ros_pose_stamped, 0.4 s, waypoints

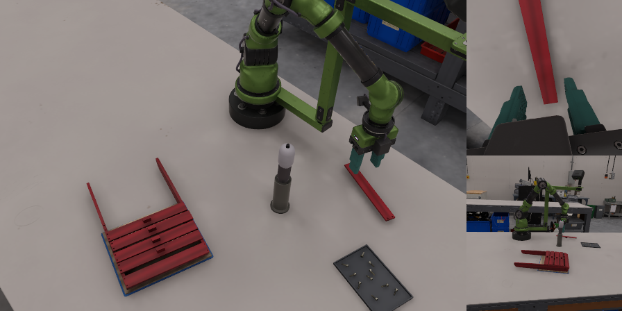R -2 379 71, 0 0 -100, 94 -35 0, 50. Camera 744 731 910, -45 -51 -73, -75 67 0
pose: {position: {x: -0.0015, y: 0.3792, z: 0.0708}, orientation: {x: 0.822, y: 0.569, z: -0.003, w: 0.001}}
gripper: {position: 0.0499}

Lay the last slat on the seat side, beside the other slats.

pose: {position: {x: 0.0124, y: 0.4147, z: 0.0344}, orientation: {x: 0.822, y: 0.570, z: -0.002, w: -0.002}}
gripper: {position: 0.0539}
